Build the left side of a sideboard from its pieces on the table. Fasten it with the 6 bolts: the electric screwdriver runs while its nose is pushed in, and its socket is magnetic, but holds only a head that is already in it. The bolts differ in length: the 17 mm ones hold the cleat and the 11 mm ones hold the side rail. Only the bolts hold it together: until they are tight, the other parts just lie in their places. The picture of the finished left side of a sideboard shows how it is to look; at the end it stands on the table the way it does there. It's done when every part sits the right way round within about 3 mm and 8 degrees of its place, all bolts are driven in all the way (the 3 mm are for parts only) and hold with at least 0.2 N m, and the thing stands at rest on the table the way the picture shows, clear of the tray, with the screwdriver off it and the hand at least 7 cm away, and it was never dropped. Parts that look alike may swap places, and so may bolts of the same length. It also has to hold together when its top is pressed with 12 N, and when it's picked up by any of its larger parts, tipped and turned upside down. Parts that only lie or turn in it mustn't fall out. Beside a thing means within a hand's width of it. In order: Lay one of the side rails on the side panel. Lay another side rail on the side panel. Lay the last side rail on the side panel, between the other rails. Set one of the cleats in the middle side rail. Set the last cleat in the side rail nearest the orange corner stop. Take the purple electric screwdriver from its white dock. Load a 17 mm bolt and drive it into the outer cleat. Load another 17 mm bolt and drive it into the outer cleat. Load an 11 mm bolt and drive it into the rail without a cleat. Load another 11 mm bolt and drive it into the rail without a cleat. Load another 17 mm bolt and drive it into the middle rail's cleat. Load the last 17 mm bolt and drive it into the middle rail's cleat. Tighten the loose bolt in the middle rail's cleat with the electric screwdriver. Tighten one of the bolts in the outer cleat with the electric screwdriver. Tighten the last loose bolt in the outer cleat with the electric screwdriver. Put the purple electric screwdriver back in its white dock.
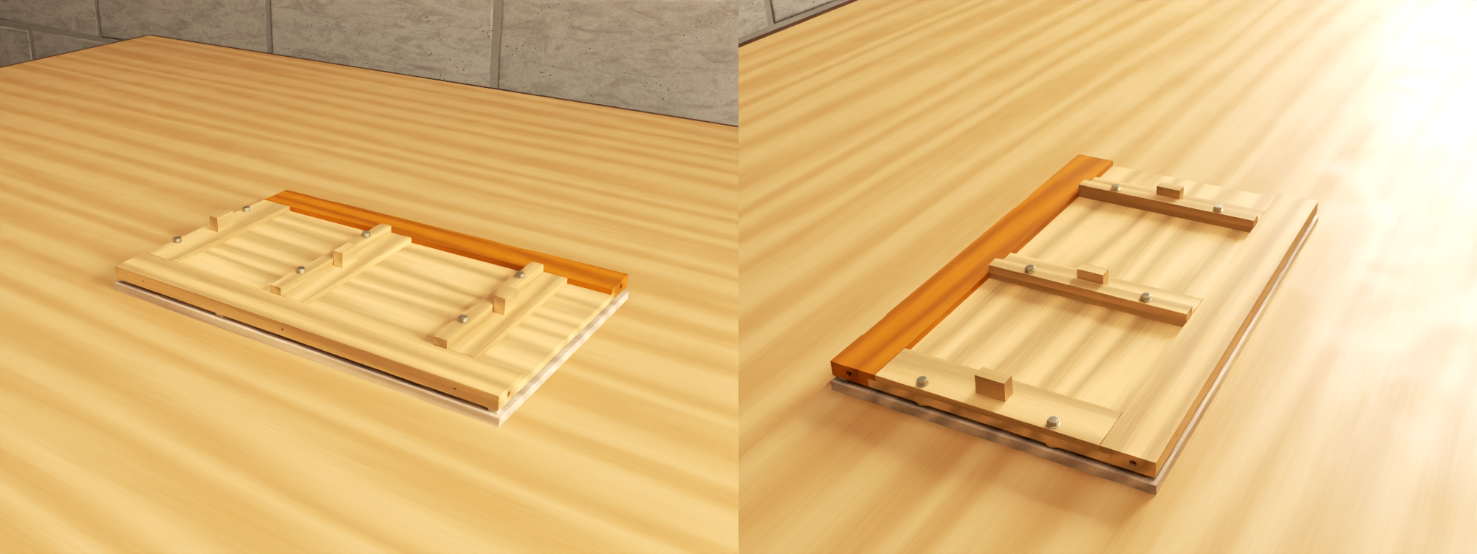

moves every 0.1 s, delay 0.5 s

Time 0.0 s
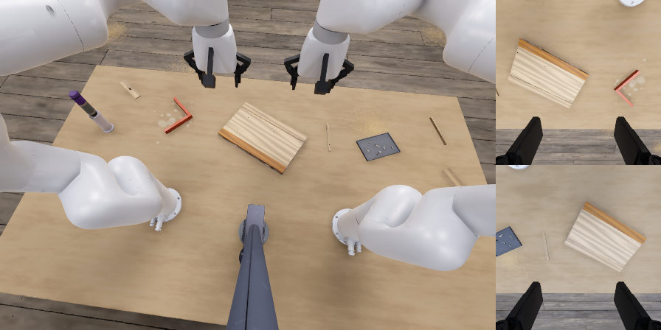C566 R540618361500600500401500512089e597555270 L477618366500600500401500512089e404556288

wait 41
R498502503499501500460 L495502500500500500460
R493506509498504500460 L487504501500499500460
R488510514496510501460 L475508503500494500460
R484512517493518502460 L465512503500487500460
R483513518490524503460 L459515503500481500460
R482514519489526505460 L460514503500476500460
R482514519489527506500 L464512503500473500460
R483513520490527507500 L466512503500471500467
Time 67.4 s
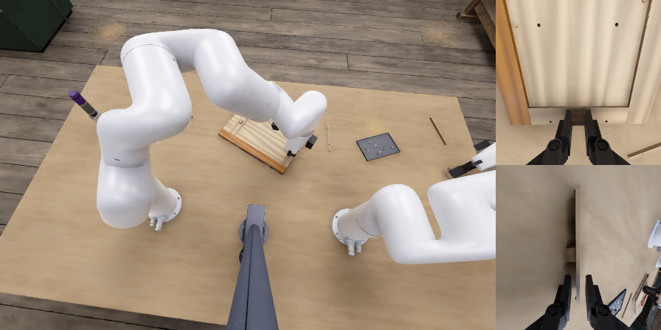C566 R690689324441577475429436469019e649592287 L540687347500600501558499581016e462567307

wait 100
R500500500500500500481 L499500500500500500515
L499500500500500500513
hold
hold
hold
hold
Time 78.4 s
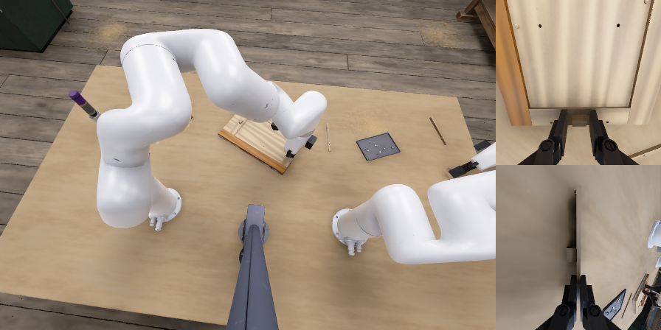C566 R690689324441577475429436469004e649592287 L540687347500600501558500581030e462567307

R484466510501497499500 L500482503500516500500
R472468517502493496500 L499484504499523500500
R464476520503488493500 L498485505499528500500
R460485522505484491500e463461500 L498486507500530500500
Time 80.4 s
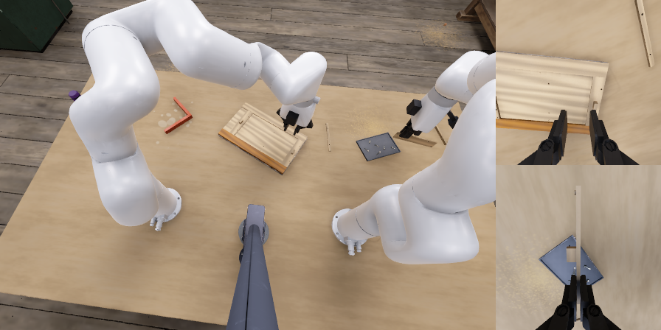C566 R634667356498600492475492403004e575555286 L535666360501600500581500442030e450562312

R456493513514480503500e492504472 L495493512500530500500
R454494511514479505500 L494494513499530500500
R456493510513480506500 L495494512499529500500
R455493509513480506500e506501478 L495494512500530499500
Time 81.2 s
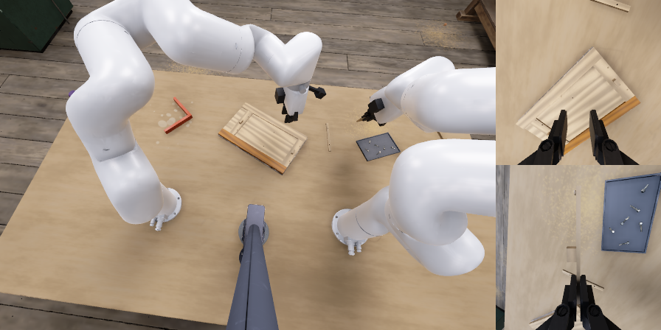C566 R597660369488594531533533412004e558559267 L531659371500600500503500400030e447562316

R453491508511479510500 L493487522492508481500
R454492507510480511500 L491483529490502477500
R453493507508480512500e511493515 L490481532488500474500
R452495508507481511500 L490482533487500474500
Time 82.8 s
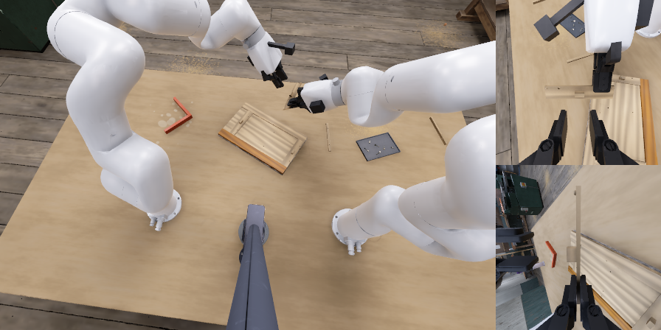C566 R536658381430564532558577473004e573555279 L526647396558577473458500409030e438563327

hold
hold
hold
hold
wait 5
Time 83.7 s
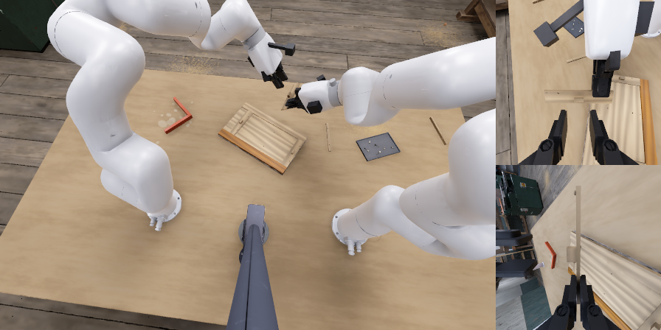C566 R535658381430564532558577473004e574555279 L526647396558577473458500409030e438563327

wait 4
L503504499
L508511496
L513518493
L515519492500501500500
L512516494
L510512495
L506508498
L505506498
L503504499
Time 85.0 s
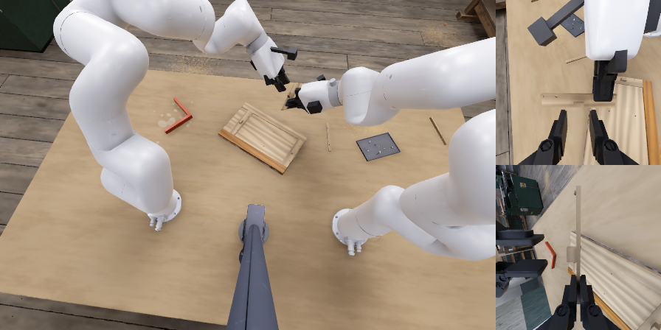C566 R535658381430564532558577473004e574555279 L530653394558577473458500409030e441565329

hold
hold
L500499500500500500470
hold
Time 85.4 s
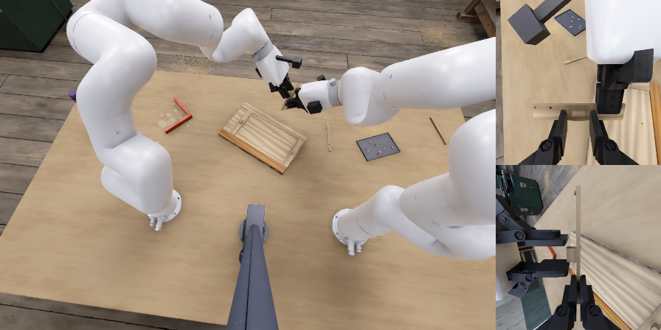C566 R535658381430564532558577473004e574555279 L533656393558577473457500410030e442566331

hold
L500500500
hold
hold
hold
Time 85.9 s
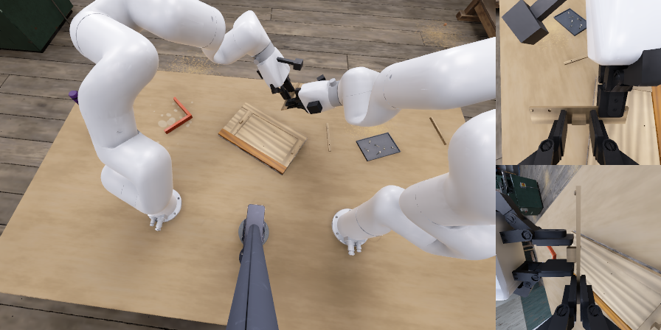C566 R535658381430564532558577473004e574555279 L534657393558577473457500410029e443566331

hold
hold
hold
hold
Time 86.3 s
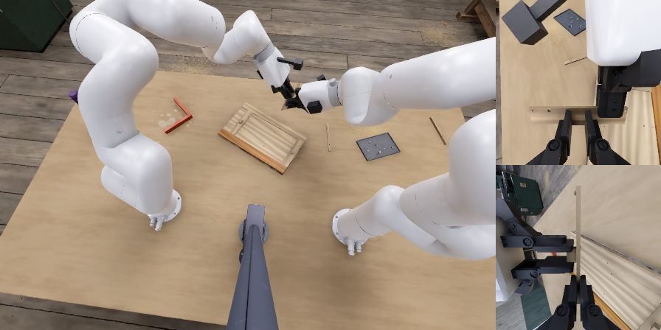C566 R535658381430564532558577473004e574555279 L534657393558577473457500410017e442566331

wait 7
R500499500500500500514
hold
hold
R500500500
hold
hold
R503497499
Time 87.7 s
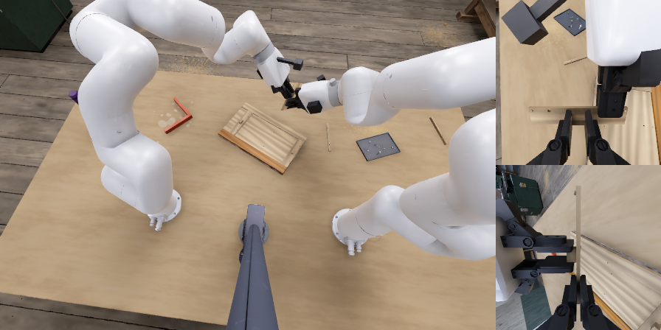C566 R535658381430564532558577473005e574555279 L534657393558577473457500410016e442566331

R509491496
R518484493500497499500
R527480489499492497500
R532479488498485494530 L498502497
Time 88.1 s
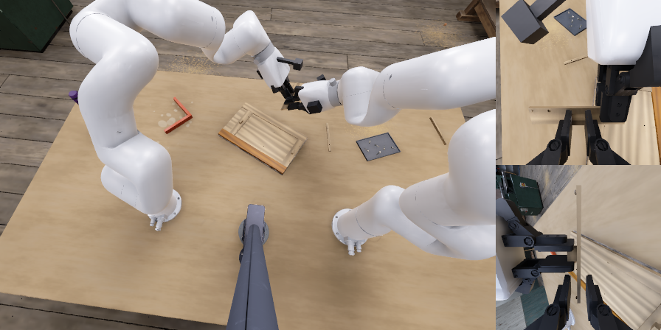C566 R535658381430564532558577473020e574555279 L534657393558577473457500410016e443566331

R530481487497478490500e504499503 L494506490501501503500
R530483488497474488500 L490511483503502507500
R529485489497472487500 L488514478506503512500
R530486490498472487500 L485516477508504515500
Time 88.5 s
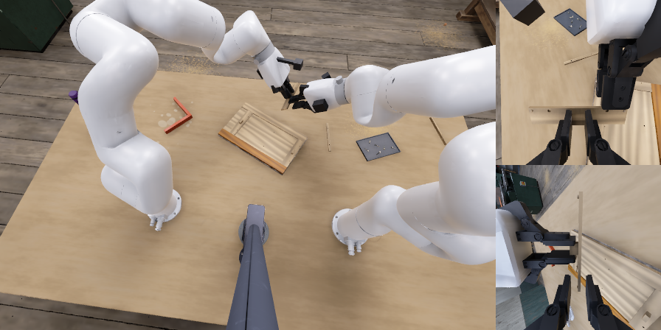C566 R543652378430566527562575476020e568556273 L534657393558577473457500410016e443566331

R529486491500471487500 L485516477509505516500
R529487492501471487500 L485516477509505516500
R530487493503471487500e512499508 L484516476510504517500
R530488493504471487500 L483517476510504517500
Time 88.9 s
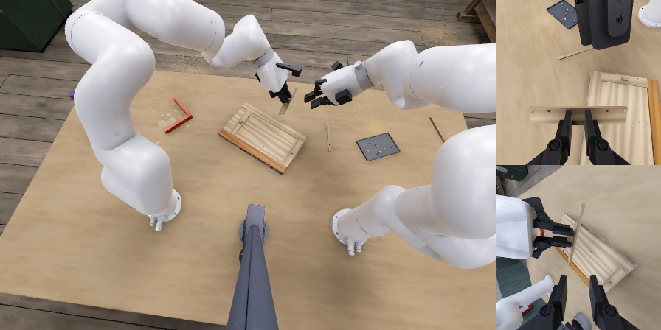C566 R553646373436576504576564496039e570555275 L530661387550583475455500411016e442564327

R530488492505472488500 L484517476510505516500
R528487492506472489500 L484519478510504515500
R530486493507472489500 L487520479510504515500
R530487493508471490500e490502487 L489520483508504512500
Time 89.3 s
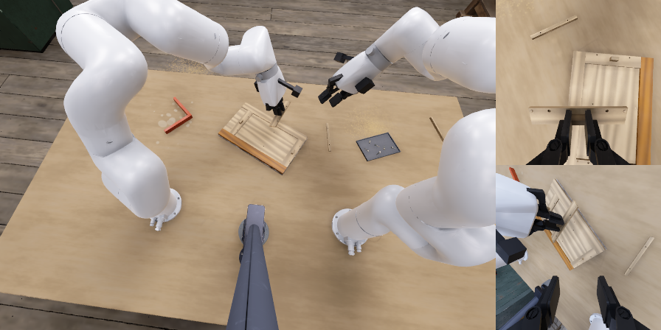C566 R567639369456588483581547534050e574555279 L523669376526595485449500414016e442561320

R529487494510471491500 L493517489504502507500
R528488493510472492500 L496514494502501503500
R528487494511473493500e486505477 L499511497
R528487493511474495500 L500508498
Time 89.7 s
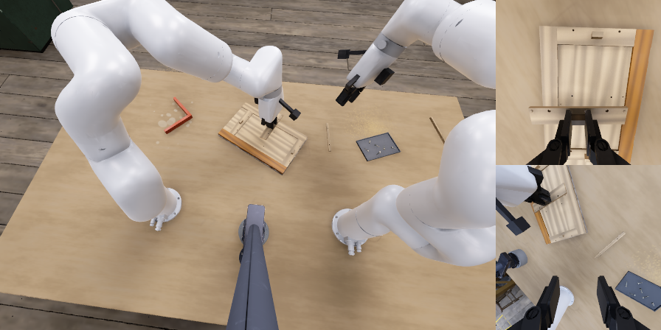C566 R577635366475594478570533563050e572555277 L518676368507600496444501417016e443560315

R528486494511475496500e481509479
R525487494509479497500
R520490495506487498500
R513494496503494499500e492504497
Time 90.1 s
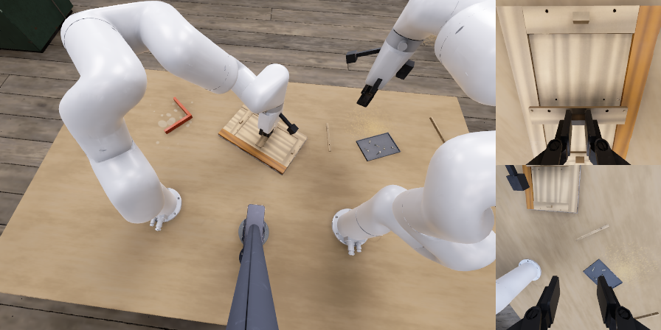C566 R589630363493599487541515590050e566556269 L516682365500600500442500419016e445561315

R509495498
R506497499e494502503
R503498500500500500500
hold
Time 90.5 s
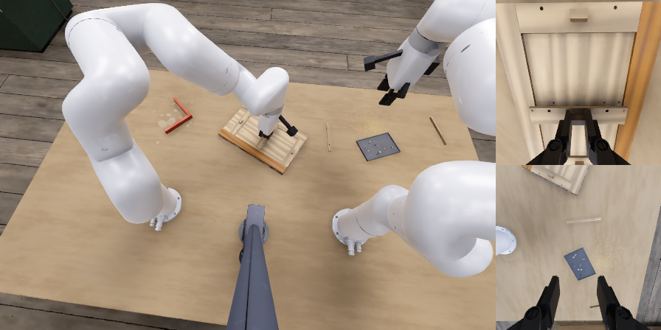C566 R599625361499600498514502599050e561559262 L516683365500600500442500419016e445561315

hold
hold
hold
hold
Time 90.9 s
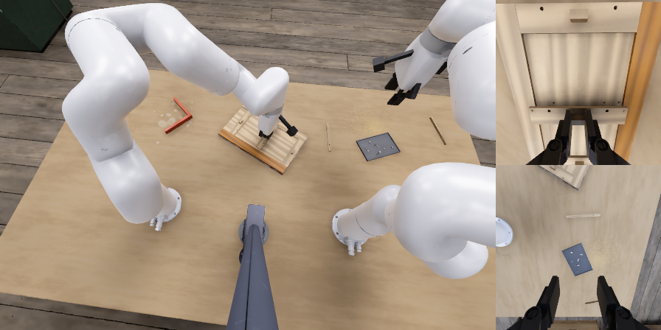C566 R602623360500600500512500599050e558560263 L516683365500600500442500419016e445561315

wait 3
L500502500499500501500
L500504499498500502500
L500505499498500502500
L500504499498500501500
L500504500
L500504500
L500504499
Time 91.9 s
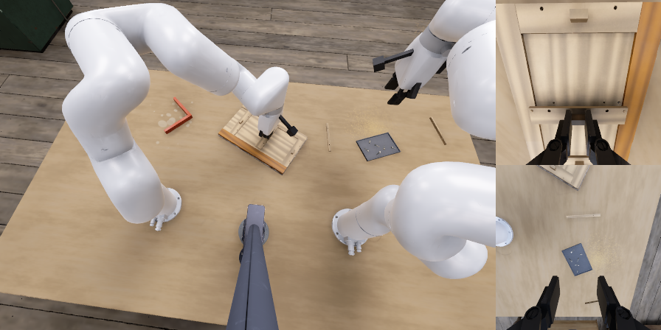C566 R602623360500600500512500599050e558560263 L516683365499600499442499419016e446561316

L500503499
hold
L500502500
L500501501
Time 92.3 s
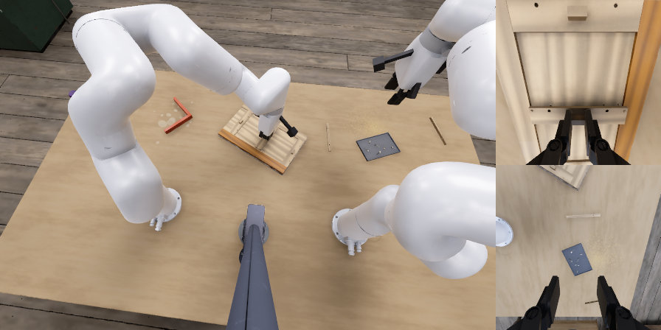C566 R602623360500600500512500599050e558560263 L516685364498600497442497419016e447562317

L501501501
L501502501
L501502501501500499500
L500502500502500498500
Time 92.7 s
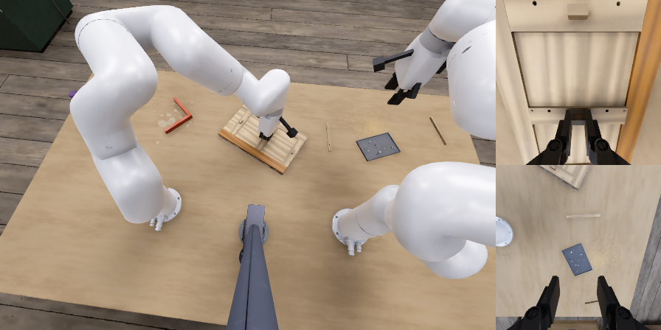C566 R602623360500600500512500599050e558560263 L516686364498600498442497419016e448562317

L500501500502500498500
L500502500502500499500
hold
L500503501
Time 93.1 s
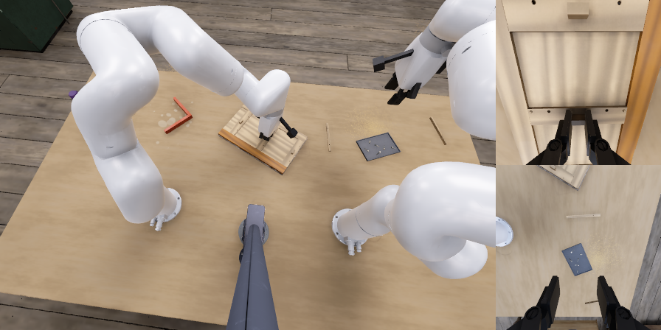C566 R602623360500600500512500599050e558560263 L516686364498600498442497419017e448562317

hold
hold
hold
hold
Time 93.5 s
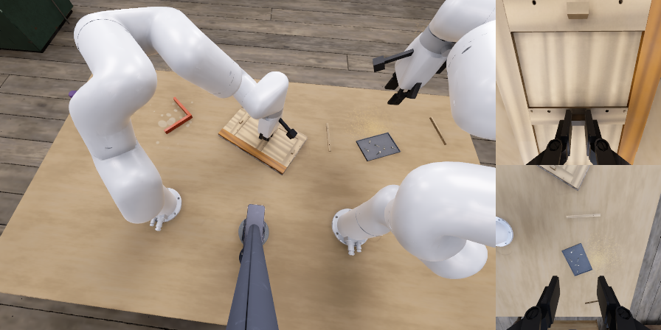C566 R602623360500600500512500599050e558560263 L516687364500600500442500418016e447562317

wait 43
L499502501
L499501501500500500514
L499500501500500500513
hold
hold
R500500500500500500475
R500507499500502500500 L501494499
R500516499500505500500 L500485499
R499524499500511500500 L494473502
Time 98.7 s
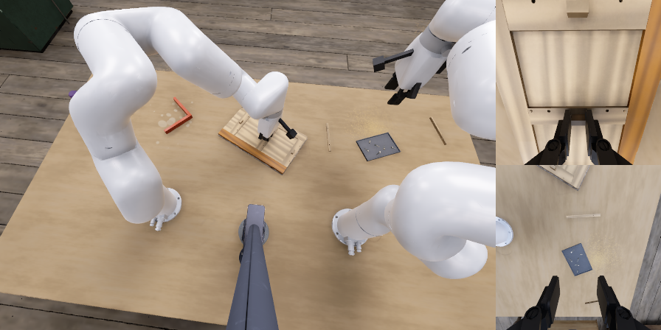C566 R602623360500600500512500599050e558560263 L516687365500600500442500418031e447562317

R499526500500518500500 L482465507500500500520
R499529500500523500500 L469465511500498500500
R501529500501525499500e495501504 L459473512
R500530499501525499500 L453481513499497501500
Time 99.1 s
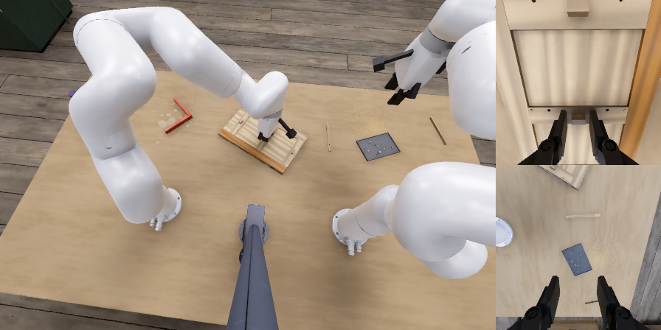C566 R602625360500600500514501599049e558560263 L516685364500600500442500418030e446561316

R500529500501525500500 L453484514499496500500
R499530500500525500500 L451485514500495500500
R499530500500525500500 L452486515500495500500
R498530500500525500500e500499508 L453486515500495501500
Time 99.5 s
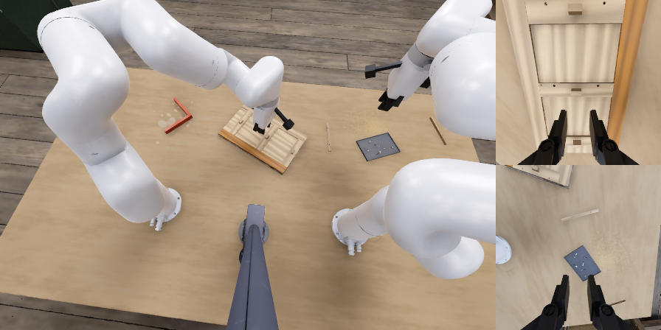C566 R602636360499600499540501592025e556561265 L507672367500600501443501418032e435556308

R499530500501525500500 L452486516499495501500
R499530500501525499500 L453486515500495501500
R499528500501525499500 L452487514500495501500
R498528500500525500500e505497512 L451487513500495500500
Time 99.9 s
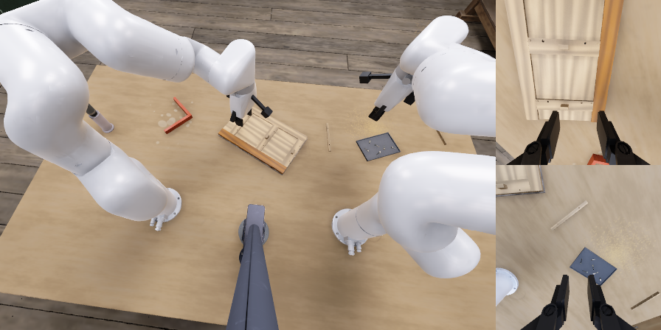C566 R602650360500600499573501569025e554561269 L485664374501600501448501414050e424554301

R498529499500525500500 L450486515500495500500
R499529499501524500500 L453487513499496501500e488501492
R499529499501524500500 L452486514500495501500
R500525500501519499500 L452485512500495500500
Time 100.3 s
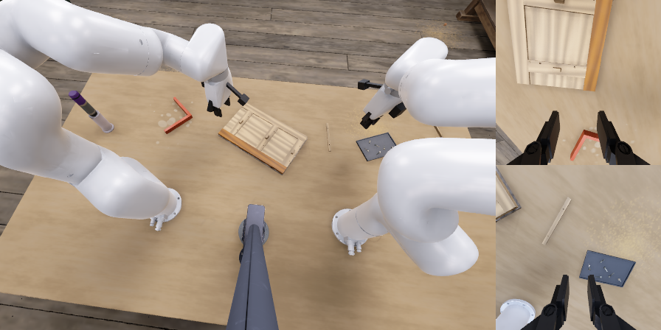C566 R601661360500600499590500543025e555560273 L468660379500600500454500411050e417554295

R499521500501511499500 L451484510500495500500
R499516500500505500500e516496510 L450482508500495500500
R500511500 L453483505500496501500
R500506501 L453483502499496501500
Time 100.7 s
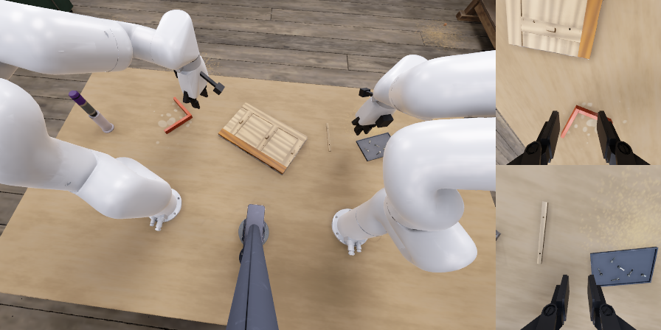C566 R601673360499600499600501508025e559558280 L448654385500600500460500409050e412555291

R500503500 L452481499499495501500
L452481496500495500500
L452481494500495500500
L451480494500495500500
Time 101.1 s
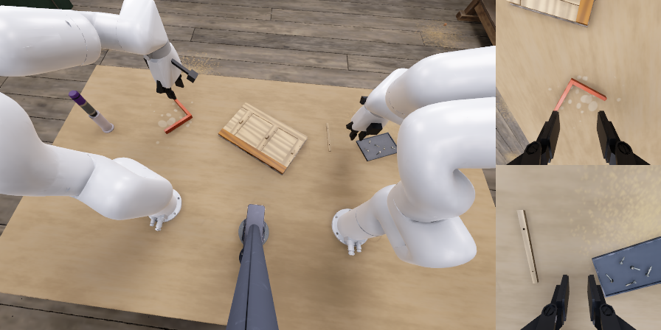C566 R601681360499600499600501493025e565557285 L428647388501600500466501406050e409555287

L453481494499496501500
L450481494500495501500
L451483494500495500500
L450487493499495500500
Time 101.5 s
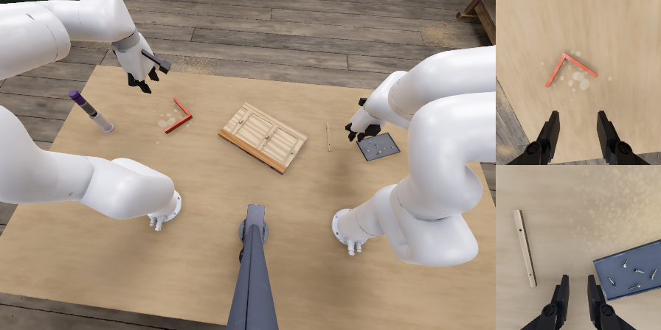C566 R601682360499600499600501493025e566557285 L408640388501600501472501404050e408556282

L449490493499495501500
L450494493499496501500
L448495494500496500500
L452498494500497500500
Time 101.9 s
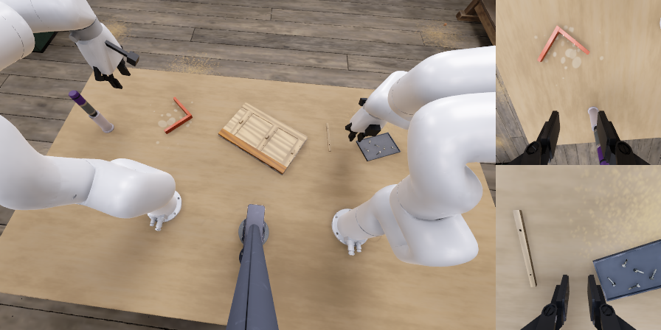C566 R601682360499600499600501493025e566557285 L388632385500600501479501402050e407557281

L459500495
L469502497500499501500
L477502498
L486503498
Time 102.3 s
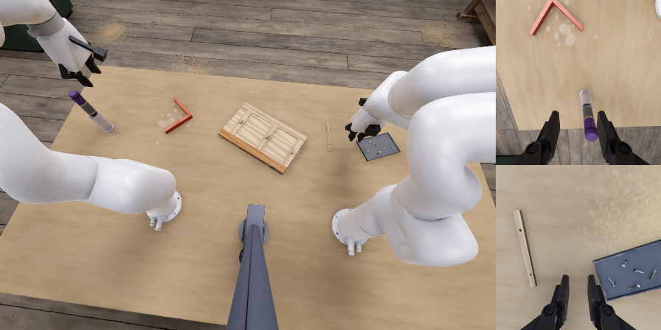C566 R601682360499600499600500493025e566557285 L364628382500600500486500401050e408556286

L492504499
L497505500
hold
hold
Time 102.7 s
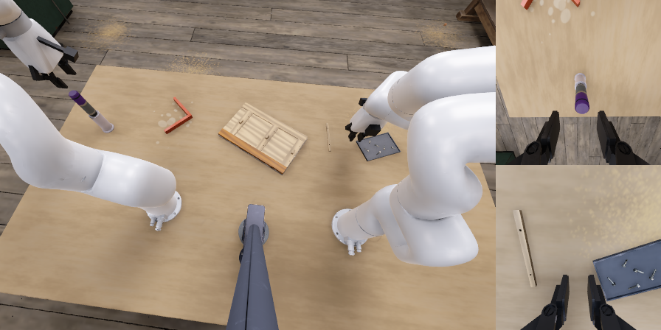C566 R601682360499600499600500493025e565557285 L351628380500600500488500401050e409555292

hold
hold
hold
hold
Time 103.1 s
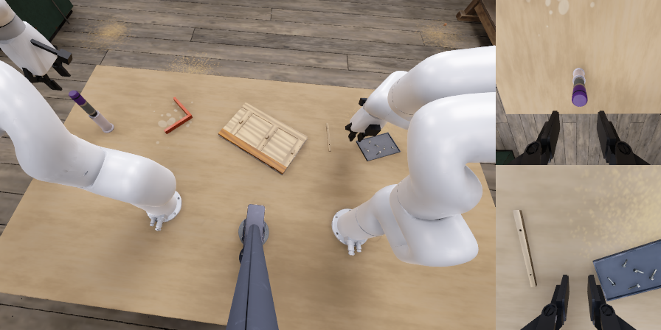C566 R601682360499600499600500493025e566557285 L348630380500600500488500401050e409555294

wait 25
R495501500
R489502500
R477503500
R466505500
R460507501500499500500
R461510501e499500499
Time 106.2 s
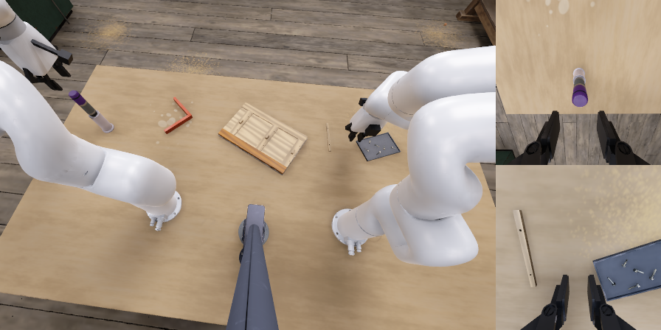C566 R599682360499600499600501493025e565557285 L348630380500600500488500401050e409555294

R470511502
R481513502
R493512502501500500500
R497511501
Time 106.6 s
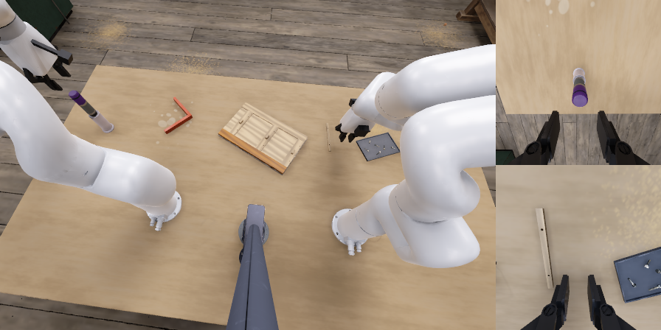C566 R588684360500600499600500494025e562558283 L348630380500600500488500401050e409555294

R500508500
R500506499
hold
hold
